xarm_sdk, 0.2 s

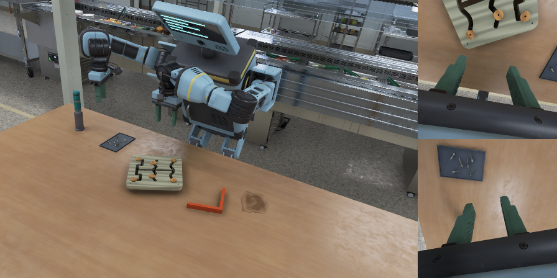R 439 -332 259, 0 0 -100, 94 34 0, 38. L 393 -44 219, 1 0 -100, 0 -100 0, 60. Base. Camera 1430 558 838, -81 -32 -50, -42 90 11
right.set_servo_cartesian([439.1, -331.5, 258.9, 180.0, 0.2, 109.7])
right.set_gripper_position(293)
left.set_servo_cartesian([393.1, -44.0, 219.2, -180.0, -0.3, -0.3])
left.set_gripper_position(462)
base.move(0.0, 0.0, 0.0)

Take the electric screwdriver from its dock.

right.set_servo_cartesian([439.4, -331.5, 258.5, 180.0, 0.2, 109.7])
left.set_servo_cartesian([380.5, -47.7, 231.3, -180.0, 0.0, -0.3])
